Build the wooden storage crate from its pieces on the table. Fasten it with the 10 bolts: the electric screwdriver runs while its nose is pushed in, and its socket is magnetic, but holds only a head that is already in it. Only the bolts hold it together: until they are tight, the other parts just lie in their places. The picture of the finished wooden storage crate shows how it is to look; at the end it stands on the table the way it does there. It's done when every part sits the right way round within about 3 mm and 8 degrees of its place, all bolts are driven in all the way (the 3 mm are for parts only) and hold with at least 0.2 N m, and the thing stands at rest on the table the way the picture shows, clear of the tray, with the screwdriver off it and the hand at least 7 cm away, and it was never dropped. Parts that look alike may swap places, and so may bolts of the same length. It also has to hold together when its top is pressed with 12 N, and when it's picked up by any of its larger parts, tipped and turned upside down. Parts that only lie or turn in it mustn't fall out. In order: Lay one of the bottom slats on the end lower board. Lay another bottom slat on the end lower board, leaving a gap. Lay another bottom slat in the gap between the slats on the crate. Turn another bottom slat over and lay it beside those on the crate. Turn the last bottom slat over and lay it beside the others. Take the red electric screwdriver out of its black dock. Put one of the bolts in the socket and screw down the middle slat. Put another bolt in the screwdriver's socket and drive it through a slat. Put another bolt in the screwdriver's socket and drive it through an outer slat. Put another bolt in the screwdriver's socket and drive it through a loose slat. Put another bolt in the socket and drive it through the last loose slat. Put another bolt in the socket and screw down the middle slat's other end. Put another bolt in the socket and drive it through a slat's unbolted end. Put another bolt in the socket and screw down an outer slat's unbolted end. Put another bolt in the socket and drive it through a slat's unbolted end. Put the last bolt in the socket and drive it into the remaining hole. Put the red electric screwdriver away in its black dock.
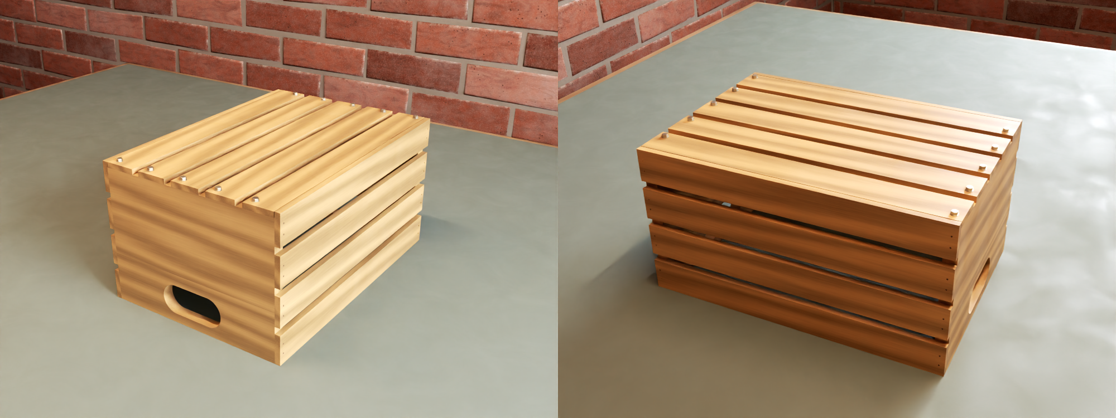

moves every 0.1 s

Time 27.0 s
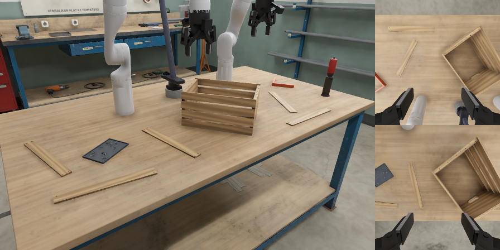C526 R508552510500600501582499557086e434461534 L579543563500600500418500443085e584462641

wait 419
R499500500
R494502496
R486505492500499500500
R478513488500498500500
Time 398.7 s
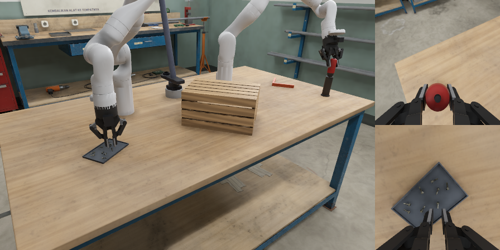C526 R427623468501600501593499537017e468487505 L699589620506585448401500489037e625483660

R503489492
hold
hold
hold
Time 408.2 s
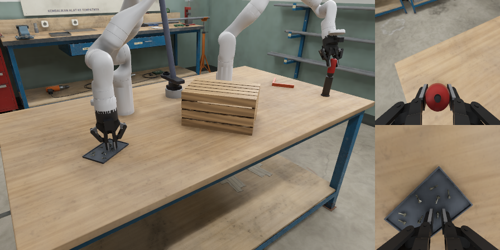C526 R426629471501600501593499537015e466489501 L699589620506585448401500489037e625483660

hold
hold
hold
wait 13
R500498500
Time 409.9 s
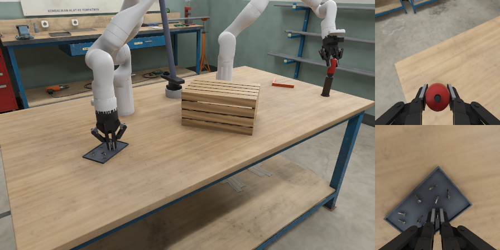C526 R426629471501600501593499537006e466489501 L699589620506585448401500489037e625483660

R500495499
R501493499
R500495499
R499500500
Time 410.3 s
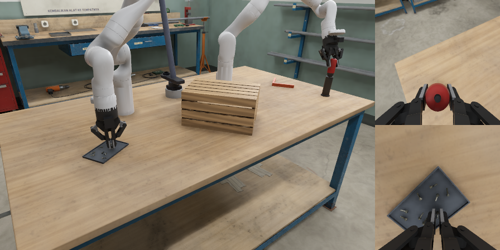C526 R426627471501600501593499537006e466488503 L699589620506585448401500489037e625483660

R499504500
R500505500
R500504500
R500503500500500500515
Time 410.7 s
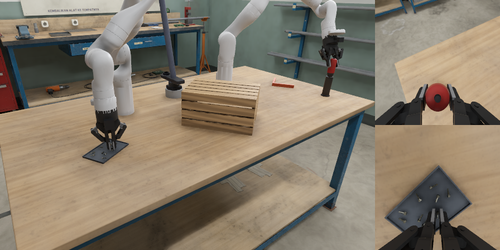C526 R426628471501600501593499537006e466489501 L699589620506585448401500489037e625483660

R500501500500500500507
R500500500
hold
hold
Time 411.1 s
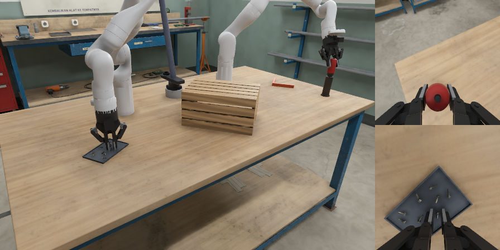C526 R426629471501600501593499537013e466489501 L699589620506585448401500489037e625483660

hold
R500498500
R500494500
R501490498500501500500
R503487493500502500503
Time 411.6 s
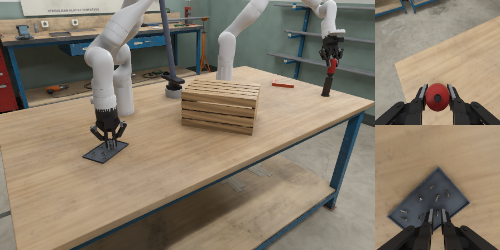C526 R426626471501600501593499536013e466488503 L699589620506585448401500489037e625483660

R504485489500503500503
R504485488500503500503
R503489490500502500503
R501495495500501500495
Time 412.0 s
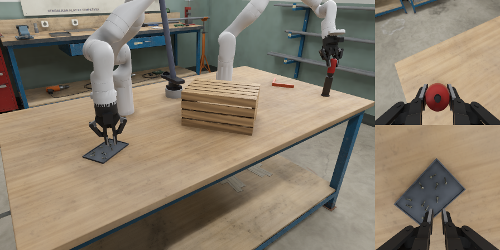C526 R428621466501600501594499533016e468487506 L699589620506585448401500489037e625483660

hold
hold
R500500500500500500506
hold
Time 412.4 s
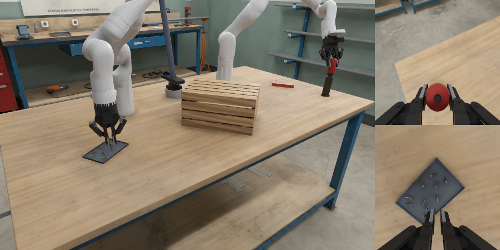C526 R428620466501600501595499532011e468487506 L699589620506585448401500489037e625483660

hold
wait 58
R500500500500500500504
R500502501
R499504503
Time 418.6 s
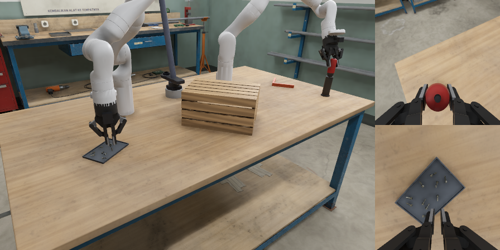C526 R428620466501600501595499532017e468487506 L699589620506585448401500489037e625483660

R499505504
R499504504
R499504503
R499505503
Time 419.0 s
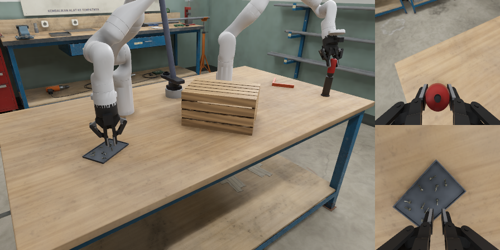C526 R427622467501600501595499532015e468487505 L699589620506585448401500489037e625483660

R499505503
R499505504
R498504504
R499504504
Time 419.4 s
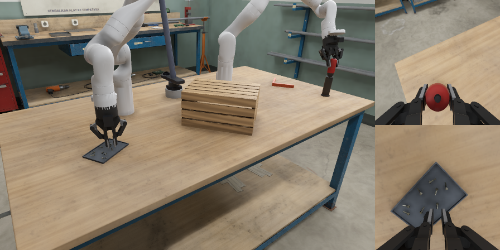C526 R427624469501600501595499532015e467488504 L699589620506585448401500489037e625483660

R499504503
R499505503
R500499499
hold
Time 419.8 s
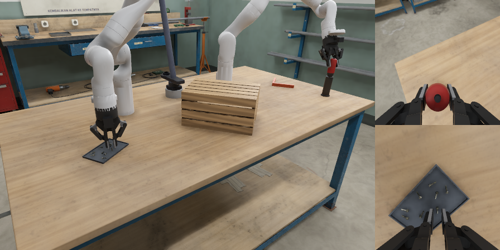C526 R426626470501600501595499532015e467488503 L699589620506585448401500489037e625483660

hold
hold
hold
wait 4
R500497500
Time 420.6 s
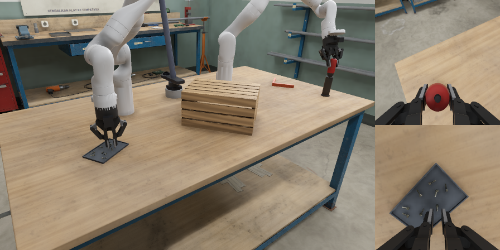C526 R427625469501600501595499532015e467488504 L699589620506585448401500489037e625483660

R499493500500500500496
R500490500
R500492500
R501495500
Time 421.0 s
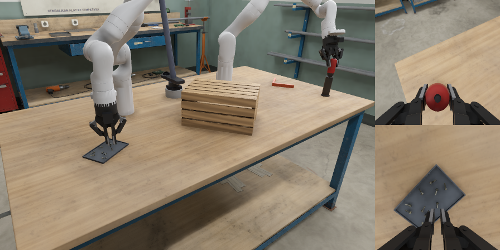C526 R426621469501600501595499532011e467486506 L699589620506585448401500489037e625483660

hold
hold
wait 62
R500500500500500500504
R499502500
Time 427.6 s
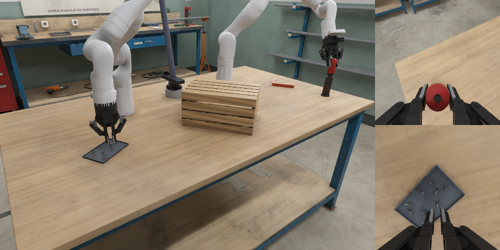C526 R427621469501600501595499532011e467486506 L699589620506585448401500489037e625483660

R499505501
R499506502
R500506501
R499506501
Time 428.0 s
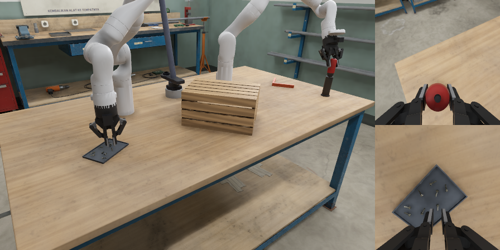C526 R426624470501600501595499532015e467487505 L699589620506585448401500489037e625483660

R499506502
R499505502
R499506502
R499506501
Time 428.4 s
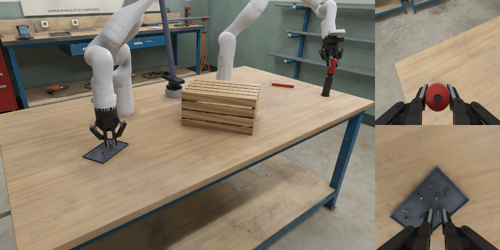C526 R426626471501600501595499532015e467488503 L699589620506585448401500489037e625483660

R500505501
R501504500
R500505500
R499505499
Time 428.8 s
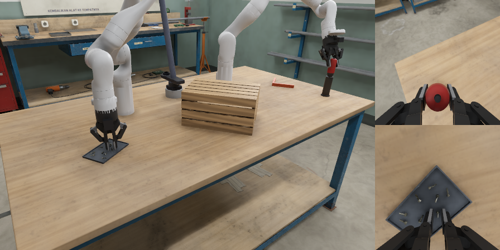C526 R426629471501600501595499532015e466489501 L699589620506585448401500489037e625483660

R499505500
R500504500
R500500500
hold
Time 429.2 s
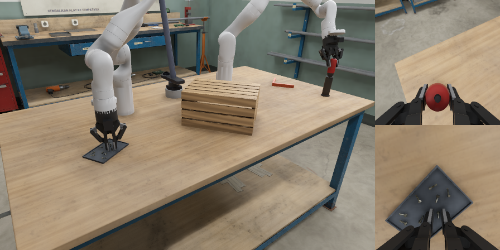C526 R426629471501600501595499532015e466489501 L699589620506585448401500489037e625483660

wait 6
R500500500500500500485
hold
hold
R501500500
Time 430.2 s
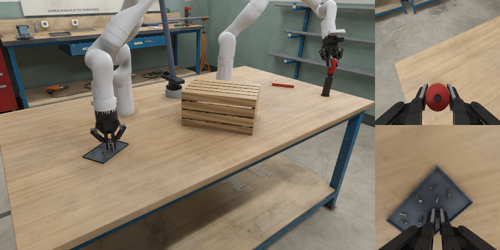C526 R426629471501600501595499532006e466489501 L699589620506585448401500489037e625483660

hold
hold
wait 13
R500499500
R500496500
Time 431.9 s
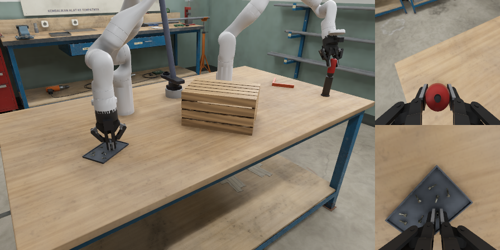C526 R426628471501600501595499532006e466489501 L699589620506585448401500489037e625483660

R500493500
R499495499
R498498498
R498502499
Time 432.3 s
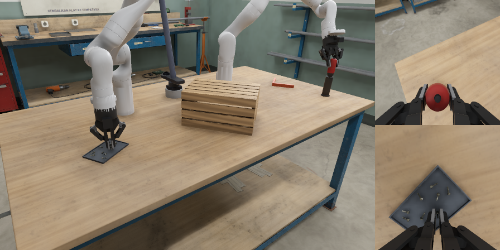C526 R425627470501600501595499532006e466488502 L699589620506585448401500489037e625483660

R499505500
R500505500
R500503500500500500515
R500502500500500500507
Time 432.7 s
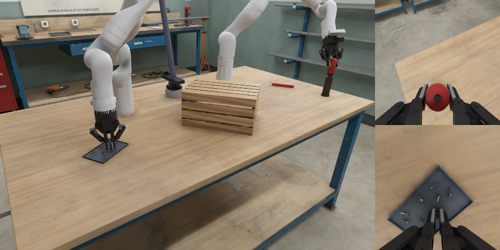C526 R425628470501600501595499532006e466489501 L699589620506585448401500489037e625483660

R500501500
hold
hold
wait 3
R500499500
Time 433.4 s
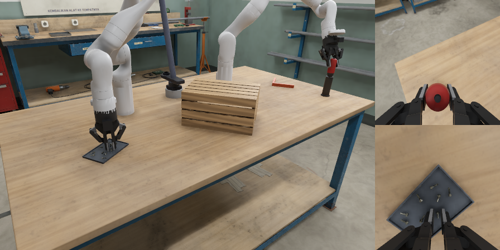C526 R425629470501600501595499532013e466489501 L699589620506585448401500489037e625483660

R500495500
R500491499500500500503
R502488495500500500503
R505486491500500500503
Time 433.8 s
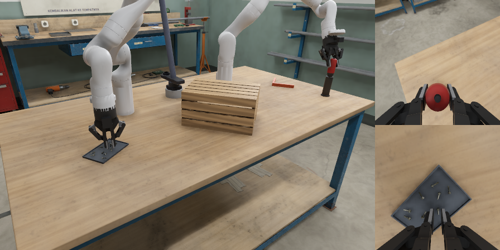C526 R425625469501600501595499532017e466488503 L699589620506585448401500489037e625483660

R506485488500500500494
R504487488
R503492493
hold
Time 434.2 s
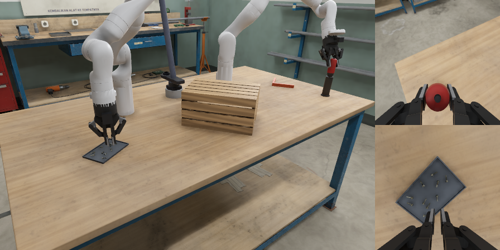C526 R427620465501600501595499532011e468487505 L699589620506585448401500489037e625483660

hold
hold
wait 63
R500501501500500500504
R499503502
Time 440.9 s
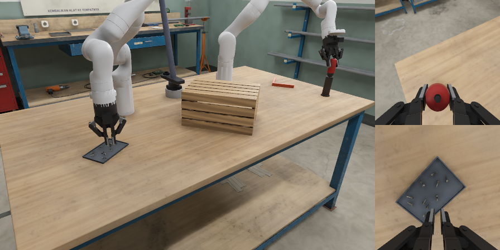C526 R428620465501600501595499532014e468487505 L699589620506585448401500489037e625483660

R498504503
R498505504
R499505504
R499504504
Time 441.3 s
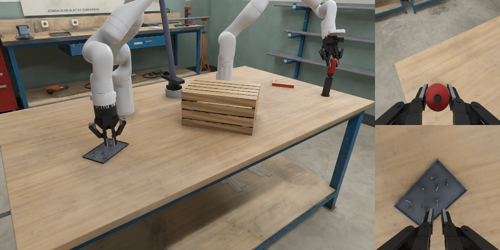C526 R427622467501600501595499532015e467487504 L699589620506585448401500489037e625483660

R498504503
R498504503
R499505504
R499504504
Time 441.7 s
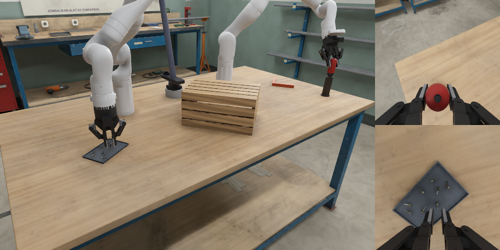C526 R426624468501600501595499532015e467488504 L699589620506585448401500489037e625483660

R499504504
R498504503
R498505503
R498504503
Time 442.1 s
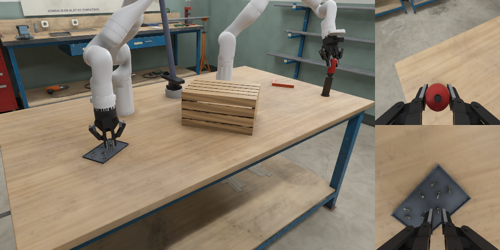C526 R425626470501600501595499532015e466488502 L699589620506585448401500489037e625483660

R500504502
R500505501
R500505500
R500505500
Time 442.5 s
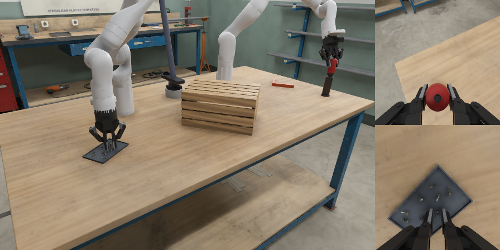C526 R426628470501600501595499532015e466489501 L699589620506585448401500489037e625483660

R500505500
R500505500
R500500500
hold
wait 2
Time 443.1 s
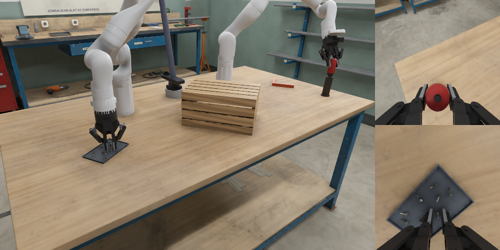C526 R425629470501600501595499532015e466489500 L699589620506585448401500489037e625483660

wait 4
R500500500500500500485
hold
hold
hold
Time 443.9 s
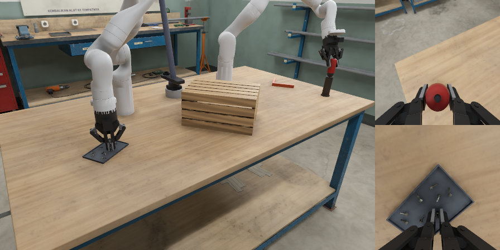C526 R425629470501600501595499532006e466489500 L699589620506585448401500489037e625483660

hold
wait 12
R500498500
R500494500
R501494500
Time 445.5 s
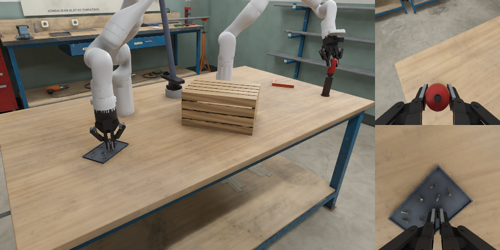C526 R425627470501600501595499532006e466489501 L699589620506585448401500489037e625483660

R500497500
R500501500
R500504499
R500505499
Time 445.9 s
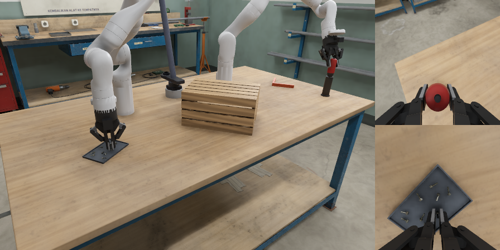C526 R426628470501600501595499532006e466489501 L699589620506585448401500489037e625483660

R499503499500500500514
R500502500500500500507
hold
hold
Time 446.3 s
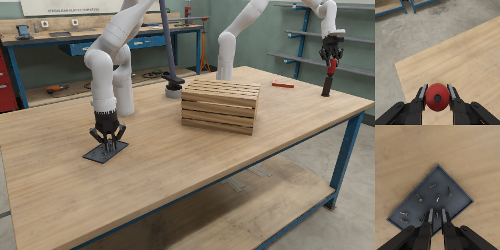C526 R426629470501600501595499532013e466490500 L699589620506585448401500489037e625483660

hold
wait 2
R500497500
R500493500500500500503
R501489496500499500500
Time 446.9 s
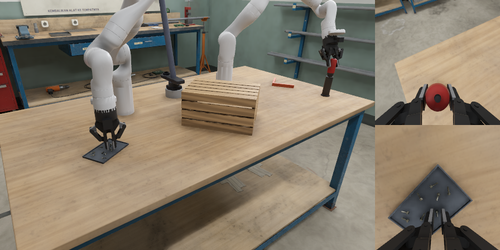C526 R426627470501600501595499532013e466489502 L699589620506585448401500489037e625483660

R503486492500498500500
R505485489500497500500
R504486488500497500503
R502491492501498500503
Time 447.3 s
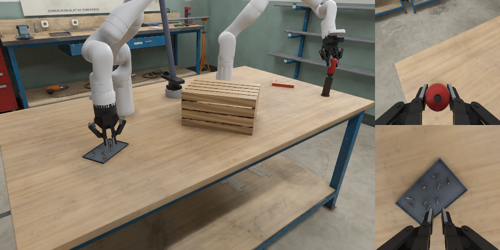C526 R427621465501600501593499536016e467487505 L699589620506585448401500489037e625483660

R502496496500499500495
hold
R500500500500500500500
hold
